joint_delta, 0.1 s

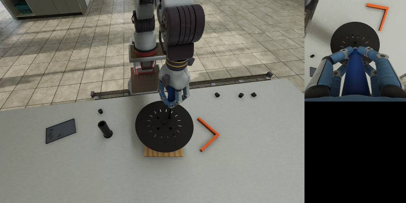R joints -4 34 77 -1 68 -36, 931 42 284, 2 -1 -100, 77 64 1, 8, tips 19 -11 145, 18 13 145, -18 6 145, -18 -6 146. Torso joints 380. Base. Camera 1235 -56 672, -62 6 -78, 13 99 -3

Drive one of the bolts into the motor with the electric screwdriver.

R499502503498496502492t498518490i504472484m504482490r504521489 B500500500
